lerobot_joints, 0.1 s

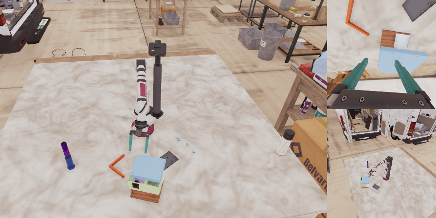R joints -40 6 118 -24 35 16, 341 243 239, 42 19 -89, -43 90 -1, 80. Camera 1042 869 1292, -65 -43 -63, -57 82 3
{"j1.pos": -39.8, "j2.pos": 5.7, "j3.pos": 118.3, "j4.pos": -23.6, "j5.pos": 34.7, "j6.pos": 16.4, "grip.pos": 100}

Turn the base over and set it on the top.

{"j1.pos": -43.4, "j2.pos": 8.9, "j3.pos": 111.8, "j4.pos": -21.8, "j5.pos": 49.5, "j6.pos": 11.4, "grip.pos": 100}
